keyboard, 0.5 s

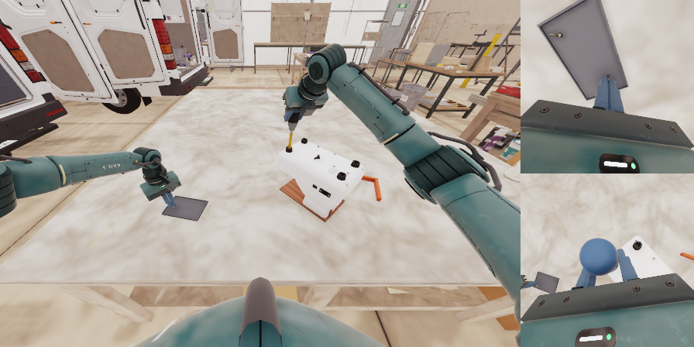R 108 223 557, -16 78 60, 97 1 25, 36. L -338 512 432, 3 100 -2, -73 1 -69, 2. Base. Head 0 40. Camera 545, 0 64 77, 100 0 0

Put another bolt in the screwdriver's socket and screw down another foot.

R> a6 r35 s9 q1 x10 L> d69 r48 w1 k7 q7 l15 x2
